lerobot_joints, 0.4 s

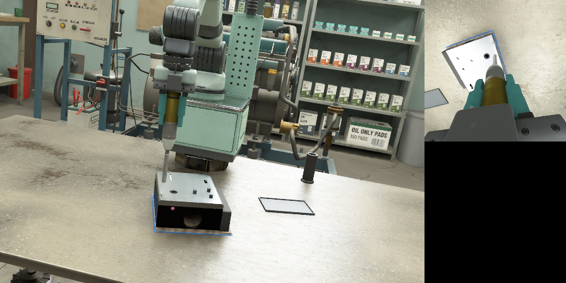R joints -4 36 0 91 0 53 -9, 524 9 262, -1 0 -100, 22 -98 0, 33. Camera 1536 284 501, -95 -16 -26, -20 97 14
{"j1.pos": -4.4, "j2.pos": 36.4, "j3.pos": -0.3, "j4.pos": 91.0, "j5.pos": 0.3, "j6.pos": 52.9, "j7.pos": -8.6, "grip.pos": 36}

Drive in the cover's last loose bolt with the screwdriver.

{"j1.pos": -4.9, "j2.pos": 42.5, "j3.pos": -0.2, "j4.pos": 80.4, "j5.pos": 0.2, "j6.pos": 57.1, "j7.pos": -8.0, "grip.pos": 0}
